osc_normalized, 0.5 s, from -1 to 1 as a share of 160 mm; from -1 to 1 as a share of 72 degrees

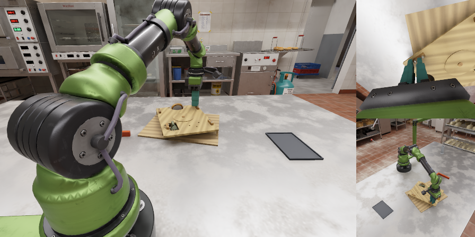R 533 -220 58, 0 0 -100, -96 27 0, 11. Camera -174 -122 314, 90 -2 -43, -3 -100 -1

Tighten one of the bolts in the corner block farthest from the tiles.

[-0.021, -0.001, -0.004, -0.001, 0.001, 0.504, 0.76]
